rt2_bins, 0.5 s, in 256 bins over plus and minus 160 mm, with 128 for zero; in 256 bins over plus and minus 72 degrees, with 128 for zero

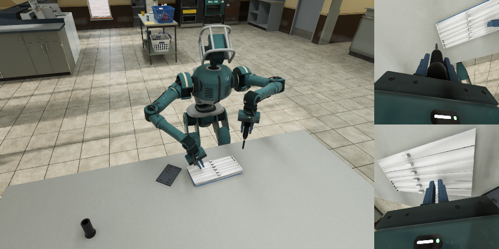R 499 -235 61, 0 37 -93, 7 -93 -37, 8. L 501 22 265, 0 0 -100, -50 -87 0, 35. Base. Camera 1366 -572 999, -79 23 -57, 28 96 0

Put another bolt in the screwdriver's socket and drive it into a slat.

0 130 76 124 106 146 44 234 128 128 128 128 128 128 255 128 128 128
